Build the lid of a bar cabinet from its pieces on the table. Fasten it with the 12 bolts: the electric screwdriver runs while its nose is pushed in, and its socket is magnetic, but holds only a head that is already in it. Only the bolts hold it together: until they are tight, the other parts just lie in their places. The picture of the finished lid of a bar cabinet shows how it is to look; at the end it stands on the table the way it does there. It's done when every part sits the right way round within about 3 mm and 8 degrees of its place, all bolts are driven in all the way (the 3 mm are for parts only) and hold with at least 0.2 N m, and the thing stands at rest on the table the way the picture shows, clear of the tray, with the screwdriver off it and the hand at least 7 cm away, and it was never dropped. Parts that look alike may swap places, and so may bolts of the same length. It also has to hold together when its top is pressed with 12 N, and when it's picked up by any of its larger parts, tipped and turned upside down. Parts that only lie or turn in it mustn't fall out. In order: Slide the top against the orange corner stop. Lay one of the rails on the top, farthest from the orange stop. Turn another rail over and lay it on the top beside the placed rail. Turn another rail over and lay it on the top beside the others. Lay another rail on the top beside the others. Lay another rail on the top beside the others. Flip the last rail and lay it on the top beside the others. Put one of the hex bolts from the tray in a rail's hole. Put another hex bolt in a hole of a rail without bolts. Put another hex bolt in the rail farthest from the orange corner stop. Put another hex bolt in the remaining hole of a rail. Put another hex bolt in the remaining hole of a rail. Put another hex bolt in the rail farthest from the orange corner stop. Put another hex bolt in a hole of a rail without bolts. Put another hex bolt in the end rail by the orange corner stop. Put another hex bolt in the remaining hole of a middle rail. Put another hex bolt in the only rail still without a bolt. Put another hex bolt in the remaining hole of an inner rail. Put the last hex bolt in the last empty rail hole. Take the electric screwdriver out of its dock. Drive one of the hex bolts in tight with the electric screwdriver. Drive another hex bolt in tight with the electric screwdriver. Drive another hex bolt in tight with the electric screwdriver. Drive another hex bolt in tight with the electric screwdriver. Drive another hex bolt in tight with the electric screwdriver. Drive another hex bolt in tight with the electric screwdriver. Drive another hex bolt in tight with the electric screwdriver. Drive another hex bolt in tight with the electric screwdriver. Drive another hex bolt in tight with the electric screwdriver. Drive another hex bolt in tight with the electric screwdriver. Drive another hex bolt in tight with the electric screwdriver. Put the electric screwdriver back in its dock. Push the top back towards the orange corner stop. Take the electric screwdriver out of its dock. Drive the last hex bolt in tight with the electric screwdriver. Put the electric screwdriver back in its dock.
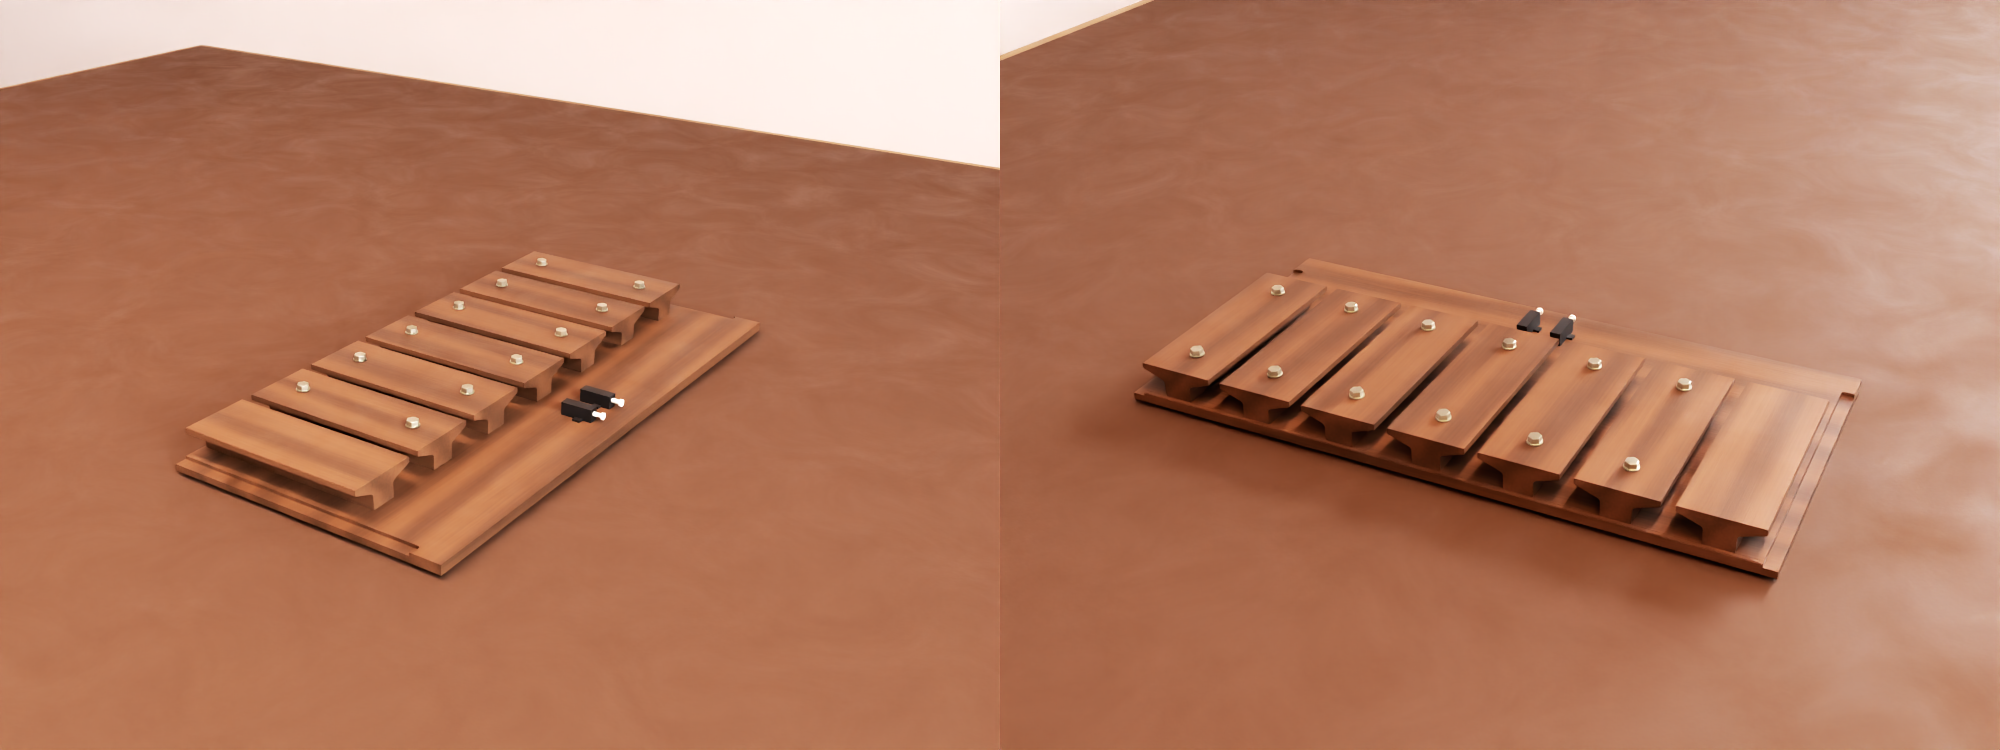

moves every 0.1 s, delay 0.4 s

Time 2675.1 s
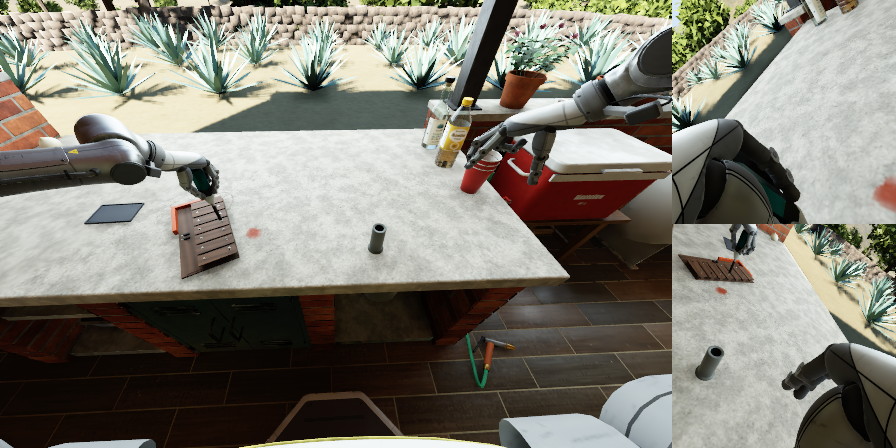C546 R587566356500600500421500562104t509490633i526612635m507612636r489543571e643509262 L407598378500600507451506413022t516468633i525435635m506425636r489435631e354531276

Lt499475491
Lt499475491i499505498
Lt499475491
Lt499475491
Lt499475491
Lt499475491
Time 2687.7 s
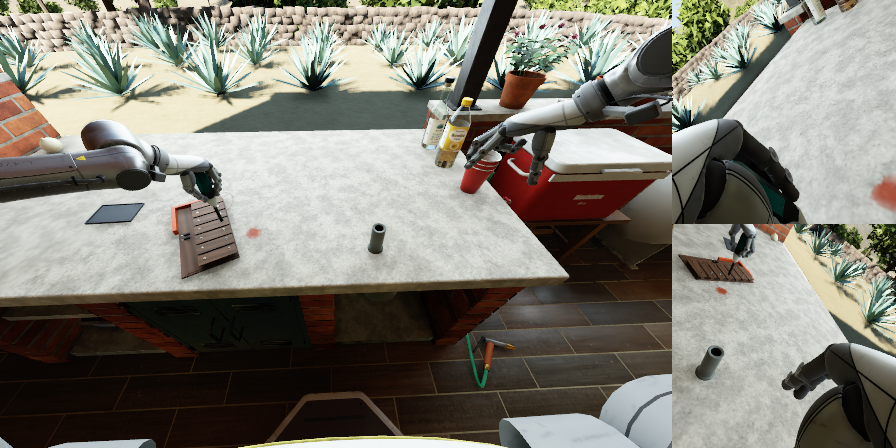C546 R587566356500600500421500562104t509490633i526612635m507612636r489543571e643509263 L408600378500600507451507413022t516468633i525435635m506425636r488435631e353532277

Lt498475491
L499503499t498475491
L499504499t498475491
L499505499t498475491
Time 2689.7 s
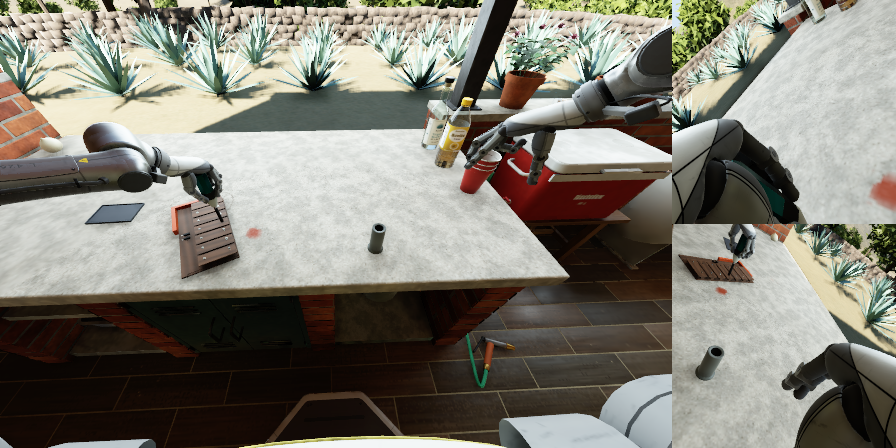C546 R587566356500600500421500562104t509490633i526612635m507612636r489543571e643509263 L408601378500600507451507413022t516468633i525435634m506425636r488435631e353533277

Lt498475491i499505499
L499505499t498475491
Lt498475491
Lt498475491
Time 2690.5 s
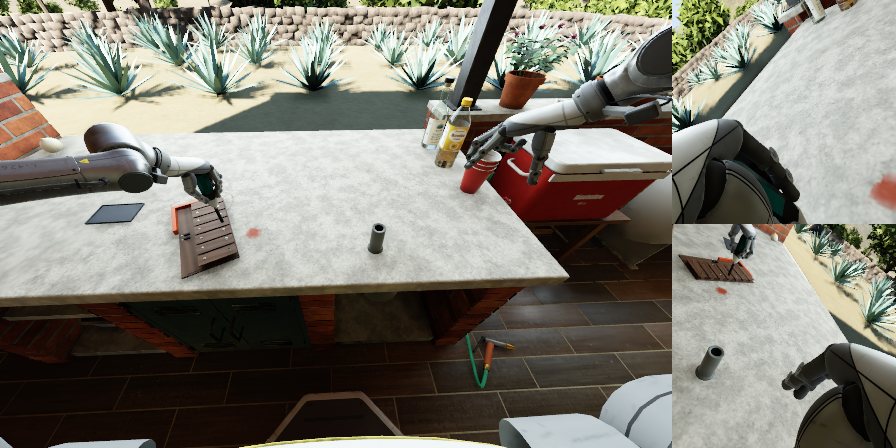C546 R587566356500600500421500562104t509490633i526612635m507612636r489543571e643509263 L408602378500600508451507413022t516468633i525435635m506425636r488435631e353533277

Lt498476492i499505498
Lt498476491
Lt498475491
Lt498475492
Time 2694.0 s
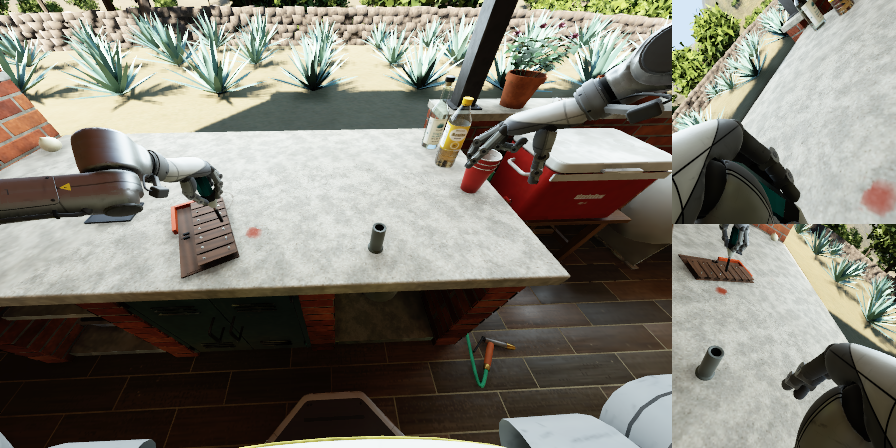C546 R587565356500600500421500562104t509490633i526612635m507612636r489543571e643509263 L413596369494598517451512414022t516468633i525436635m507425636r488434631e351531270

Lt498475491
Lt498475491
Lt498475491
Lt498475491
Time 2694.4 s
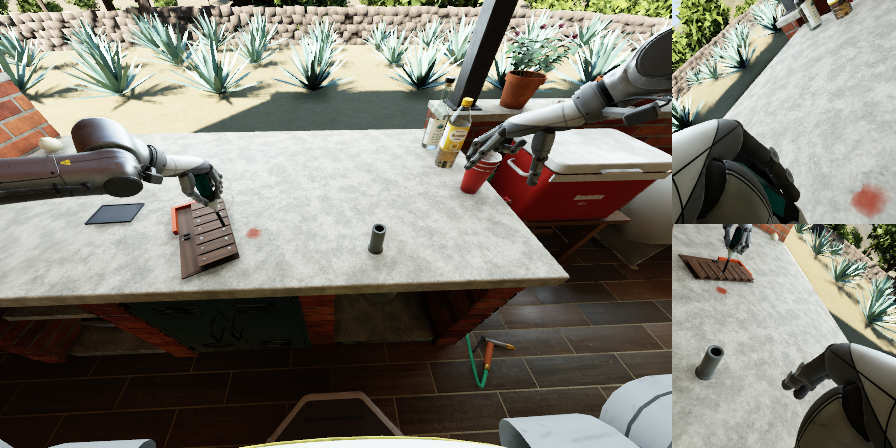C546 R587566356500600500421500561104t509490633i526612635m507612636r489543571e643509262 L413597370501600506451506413022t516468633i525436635m507425636r488434631e352529272

Lt498475491
Lt498475491
Lt498475491
Lt498475491
Lt498475491
Lt498475491
Lt498475491
Lt498475491
Lt498475491
Lt498475491
Lt498475491
Lt498475491
Lt498475491
Lt498475491
Lt498475491
Lt498475491
Lt498475491
Lt498475491
Lt498475491
Lt498475491
Lt499475491
Lt499475491
Lt499475491
Lt499475491
Lt499475491
Lt499475491
Lt499475491
Lt499475491
Lt499475491
Lt499475491
Lt499475491
Lt499475491
Lt499475491
Lt499475491
Lt499475491
Lt499475491
Lt499475491
Lt499475491
Lt499475491
Lt499475491
Lt499475491
Lt499475491
Lt499475491
Lt499475491
Lt499475491
Lt499475491
Lt499475491
Lt499475491
Lt499475491
Lt499475491
Lt499475491
Lt499475491
Lt499475491
Lt499475491
Lt499475491
Lt499475491
Lt499475491
Lt499475491
Lt499475491
Lt499475491
Lt499475491
Lt499475491
Lt499475491
Lt499475491
Lt499475491
Lt499475491
Lt500475491
Lt500475491
Lt500475491
Lt500475491
Lt500475491
Lt500475491
Lt500475491
Lt500475491
Lt500475491
Lt500475491
Lt500475491
Lt500475491
Lt500475491
Lt500475491
Lt500475491
Lt500475491
Lt500475491
Lt500475491
Lt500475491
Lt500475491
Lt500475491
Lt500475491
Lt500475491
Lt500475491
Lt500475491
Lt500475491
Lt500475491
Lt500475491
Lt500475491
Lt500475491
Lt500475491
Lt500475491
Lt500475491
Lt500475491
Lt500475491
Lt500475491
Lt500475491
Lt500475491
Lt500475491
Lt500475491
Lt500475491
Lt500475491
Lt500475491
Lt500475491
Lt500475491
Lt500475491
Lt500475491
Lt500475491
Lt501475491m499517493
Lt501475491
Lt501475491
Lt501475491m499517494
Lt501475491
Lt501475491i499505498m500517494
Lt500475491
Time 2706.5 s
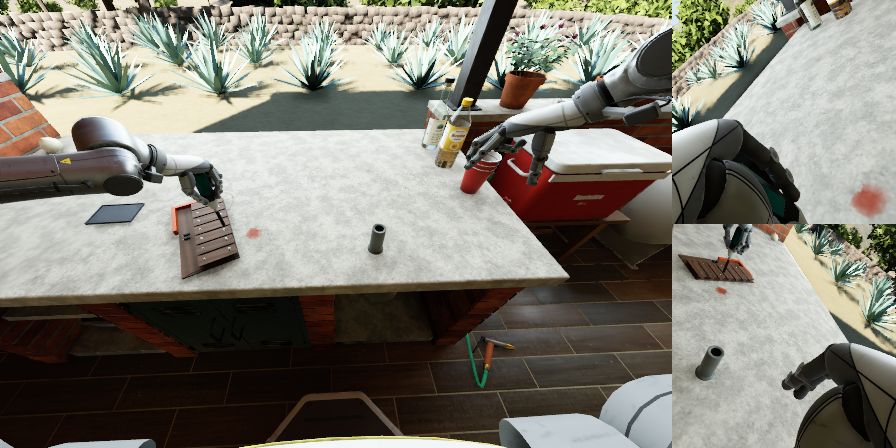C546 R587566356500600500421500562104t509490633i526612635m507612636r489543571e643509263 L413597371501600506451506413022t516468633i525436635m506425636r488434631e352529273

Lt500475491
Lt500475491
L500499498t500475491
L500499495t500475491
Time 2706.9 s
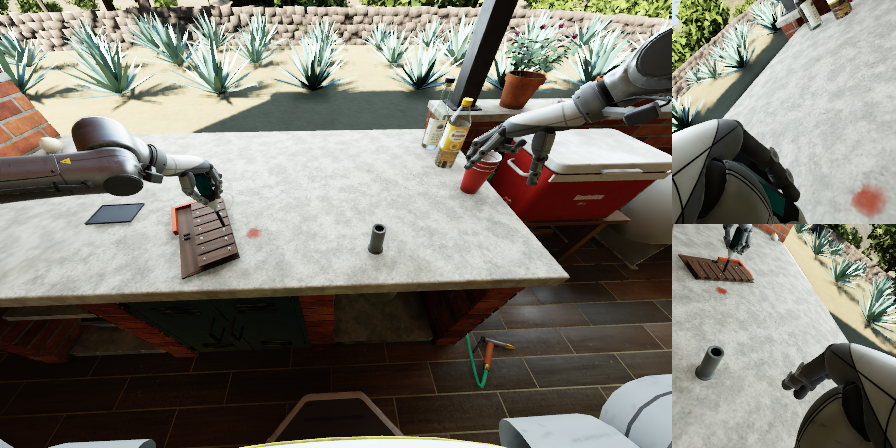C546 R587566356500600500421500562104t509490633i526612635m507612636r489543571e643509263 L413597371501600506451506413021t516468633i525436635m505425636r488434631e352529273

L499500494t500475491
L499499495t500475491
L500499497t500475491
L500500497t500475491
L500500497t500475491
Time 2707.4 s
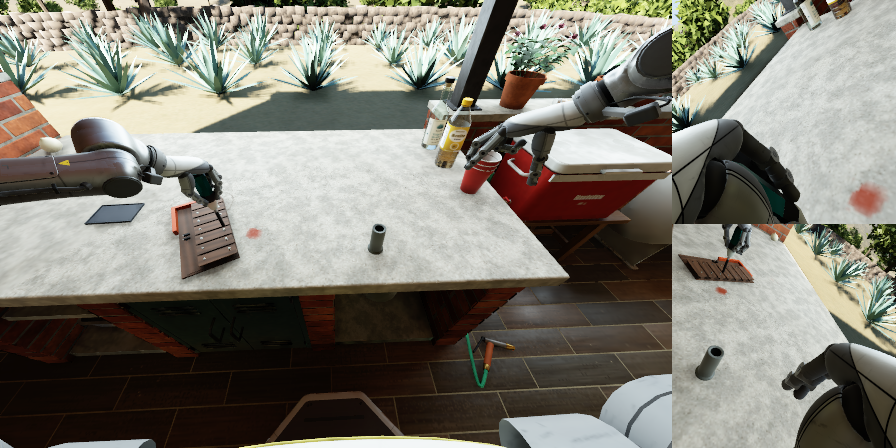C546 R587566356500600500421500562104t509490633i526612635m507612636r489543571e643509262 L413597370501600506451506413021t516468633i525436634m506425636r488434631e352529272

L500499497500500499500t500475491
L500498498t500475491
Lt500475491
Lt500475491
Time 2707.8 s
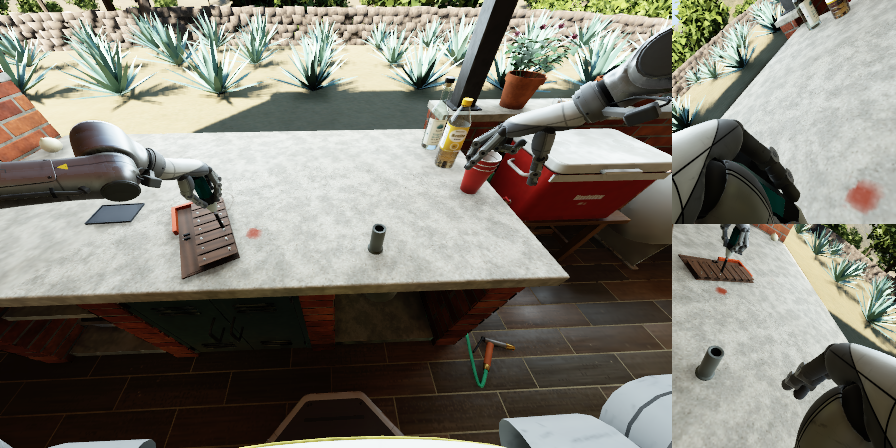C546 R587566356500600500421500562104t509490633i526612635m507612636r489543571e643509263 L412598369501600506451506413021t516468633i525436634m506425636r488434631e352529271

Lt500475491
Lt500475491
Lt500475491
Lt500475491
Lt500475491
Lt500475491
Lt500475491
Lt500475491
Lt500475491
Lt500475491
Lt500475491
Lt500475491
Lt500475491
Lt500475491
Lt500475491
Lt500475491
Lt500475491
Lt500475491
Lt500475491
Lt500475491
Lt500475491
Lt500475491
Lt500475491
Lt500475491
Lt500475491
Lt500475491
Lt500475491
Lt500475491
Lt499475491
Lt499475491i498504499
Lt499475491
Lt499475491
Lt499475491i499505498
Lt499475491
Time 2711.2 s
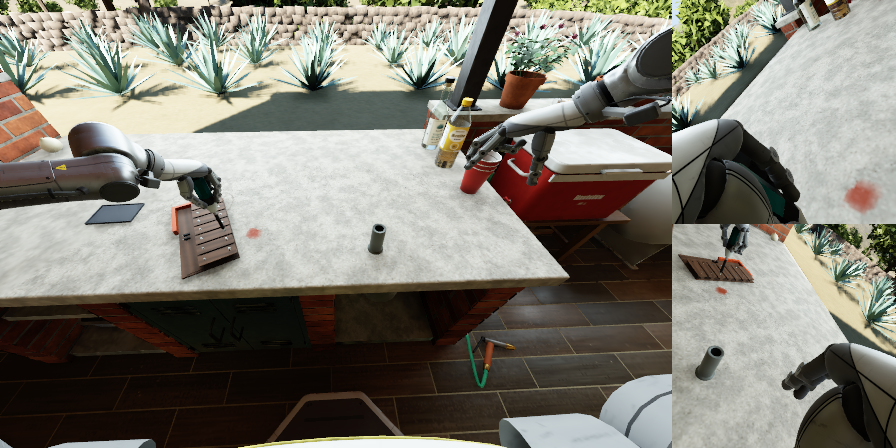C546 R587566356500600500421500562104t509490633i526612635m507612636r489543571e643509263 L412598368502600506451506413021t516468633i525436634m506425636r488434631e352529271

Lt499475491
Lt499475491
Lt499475491
Lt499475491
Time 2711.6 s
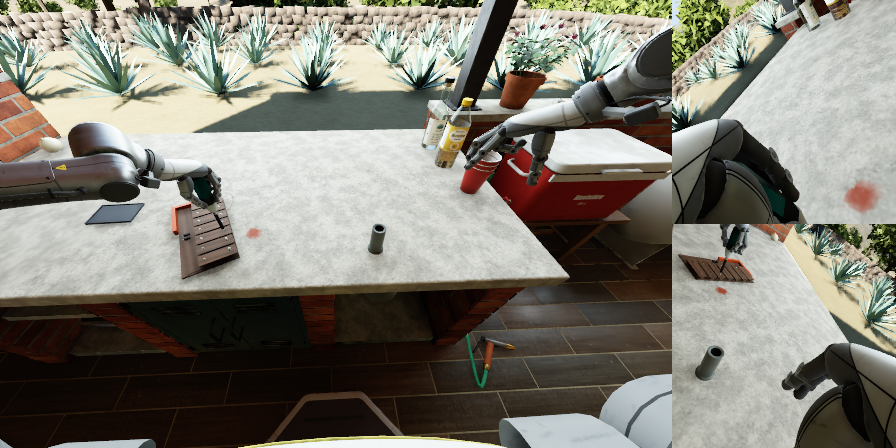C546 R587566356500600500421500562104t509490633i526612635m507612636r489543571e643509263 L412598368502600506451506413022t516468633i525435635m506425636r488434631e352529271

Lt499475491
Lt499475491
Lt499475491
L500499499t499475491
L499500499t499475491
L499500499t499475491
L500500499t499475491
Lt499475491
L500500499t499475491
Lt499475491
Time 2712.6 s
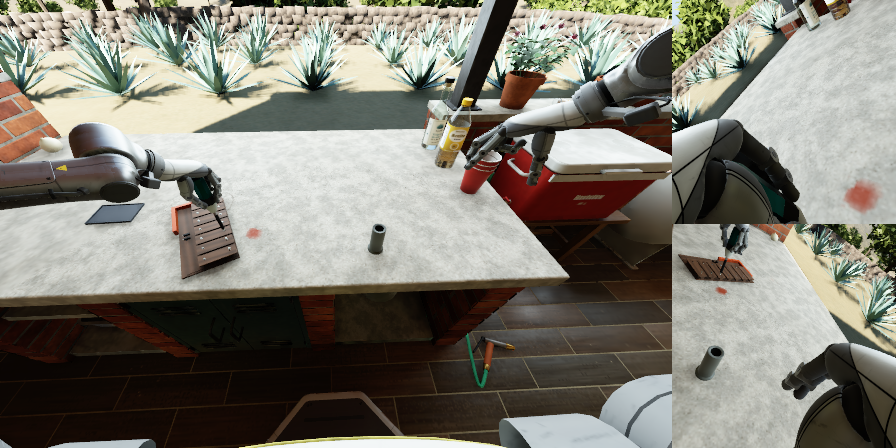C546 R587566356500600500421500562104t509490633i526612635m507612636r489543571e643509263 L412598368502600506451506413022t516468633i525435635m506425636r488434631e352529271

L500500498t499475491
Lt499475491
Lt499475491
Lt498475491
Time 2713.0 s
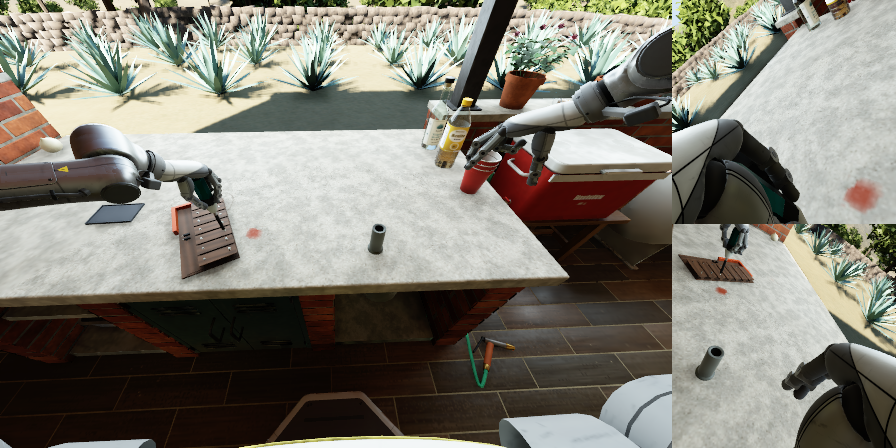C546 R587566356500600500421500562104t509490633i526612635m507612636r489543571e643510263 L412599369502600506451506413021t516468633i525435635m506425636r488434631e352530271

Lt498475491
Lt498475491
Lt498475491
Lt498475491
Lt498475491
Lt498475491
Lt498475491
Lt498475491
Lt498475491
Lt498475491
Lt498475491
Lt498475491
Lt498475491
Lt498475491
Lt498475491
Lt498475491
Lt498475491
Lt498475491
Lt498475491
Lt498475491
Lt498475491
Lt497475491
Lt497475491
Lt497475491
Lt497475491
Lt497475491
Lt497475491
Lt497475491
Lt497475491
Lt497475491
Lt497475491
Lt497475491
Lt497475491
Lt497475491
Lt497475491
Lt497475491
Lt497475491
Lt497475491
Lt497475491
Lt497475491
L500501499t497475491
L500502499t497475491
L500503499t497475491
L500504499t496475491
Lt496475491
L500503499t496475491
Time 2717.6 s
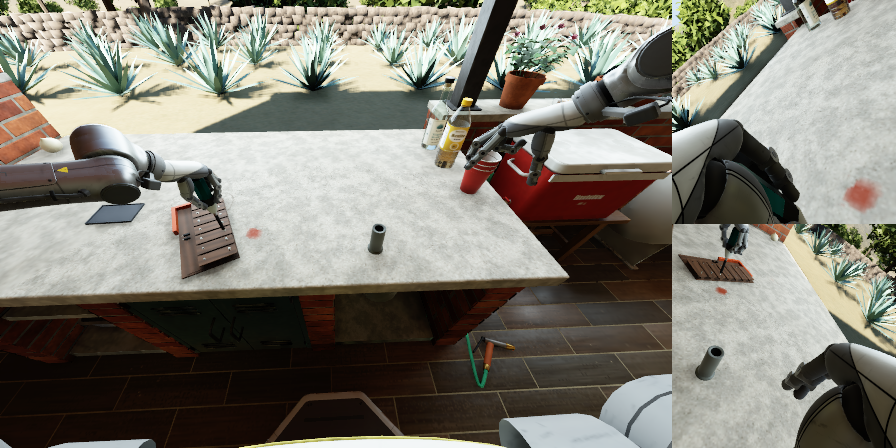C546 R587566356500600500421500562104t509490633i526612635m507612636r489543571e643510263 L412599368502600506451506413021t516468633i525435635m506425636r488434631e351530271

Lt496475491
L499503500t496475491
Lt496475491
Lt496475491
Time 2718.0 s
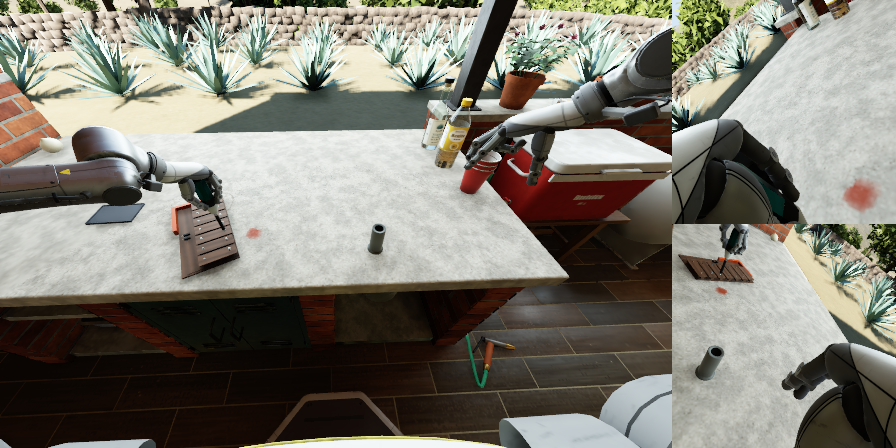C546 R587566356500600500421500561104t509490633i526612635m507612636r489543571e643510263 L412600368502600507451507413021t516468633i525435634m506425636r488434631e351530271

Lt496475491
L500502499t496475491
Lt496475491
Lt496475491
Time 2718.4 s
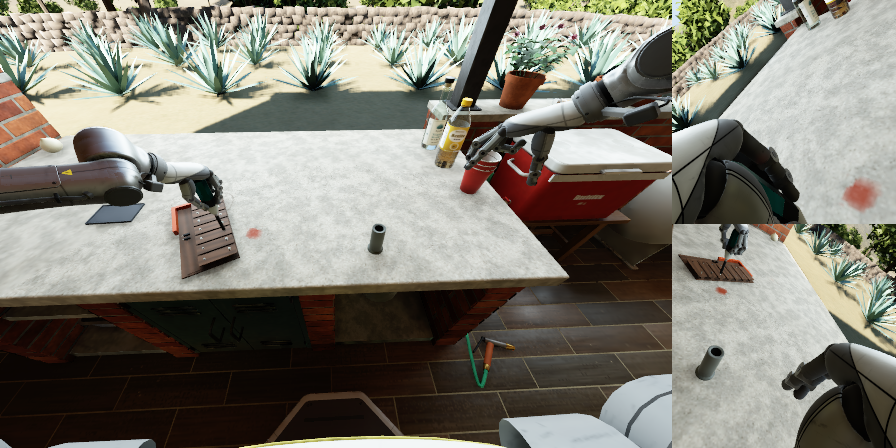C546 R587566356500600500421500562104t509490633i526612635m507612636r489543571e643509263 L412600369502600506451506413021t516468633i525435634m506425636r488434631e351530271

Lt496475491
Lt496475491
Lt496475491
Lt496475491
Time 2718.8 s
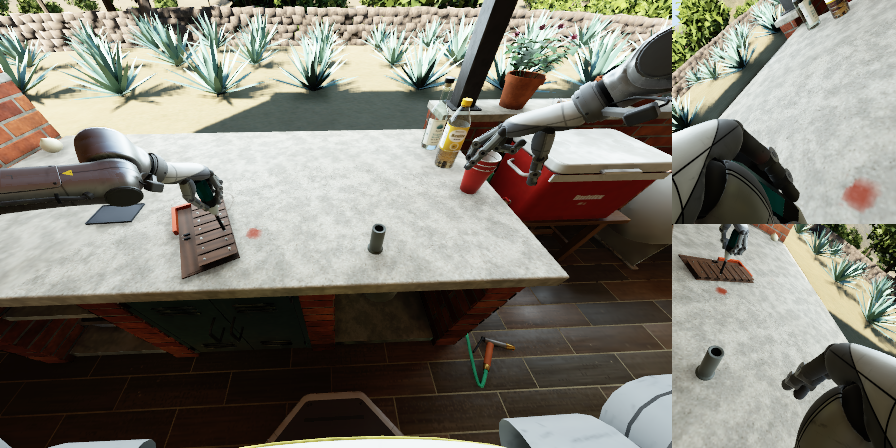C546 R587566356500600500421500561104t509490633i526612635m507612636r489543571e643509263 L412600369502600506451506413021t516468633i525435634m506425636r488434631e351531272

Lt496475491
Lt496475491
Lt496475491
Lt496475491
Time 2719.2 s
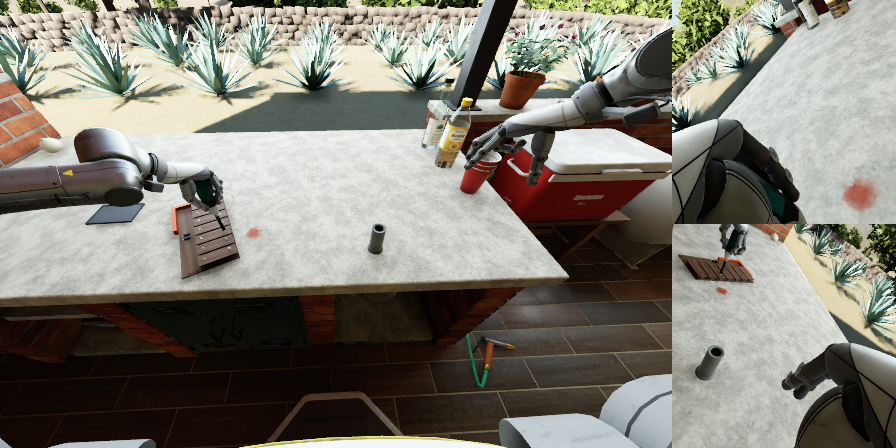C546 R587566356500600500421500562104t509490633i526612635m507612636r489543571e643509263 L412600369502600506451506413021t516468633i525435634m506425636r488434631e352531272

Lt496475491
Lt495475491
Lt495475491
Lt495475491i499504499
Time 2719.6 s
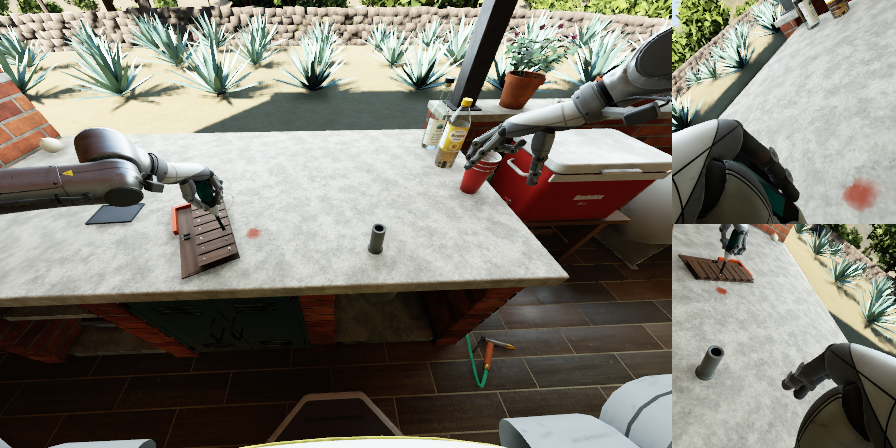C546 R587566356500600500421500562104t509490633i526612635m507612636r489543571e643509263 L412600369502600506451506413021t516468633i525435634m506425636r488434631e352531272

Lt495475491
Lt495475491
Lt495475491
Lt495475490
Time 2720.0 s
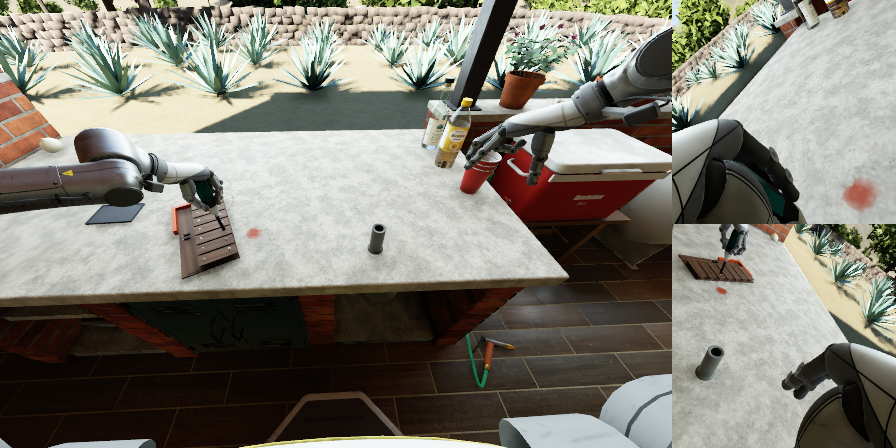C546 R587566356500600500421500562104t509490633i526612635m507612636r489543571e643509263 L412600369502600506451506413021t516468633i525435634m506425636r488434631e352531272

Lt495475490
Lt495475491
Lt495476491m501517493
Lt495476491
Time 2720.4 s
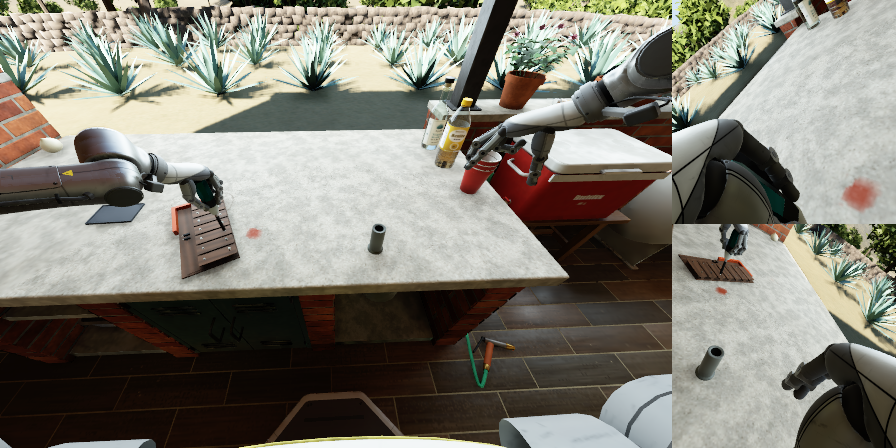C546 R587566356500600500421500562104t509490633i526612635m507612636r489543571e643509263 L412600369502600506451506413022t516468633i525435635m506425636r488434631e352531272

Lt495476491
Lt495475491
Lt495475491
Lt495475491
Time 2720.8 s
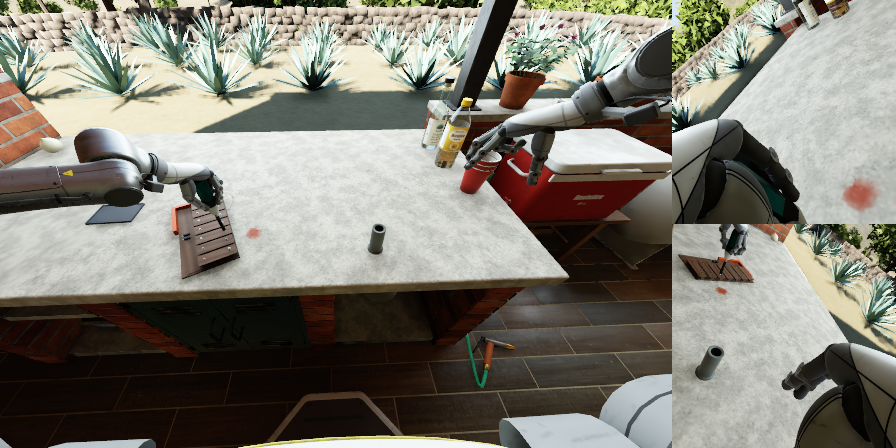C546 R587566356500600500421500562104t509490633i526612635m507612636r489543571e643509263 L412600369502600506451506413022t516468633i525435635m506425636r488434631e352531271

Lt495475491
Lt495475491
Lt495475491
Lt495475491
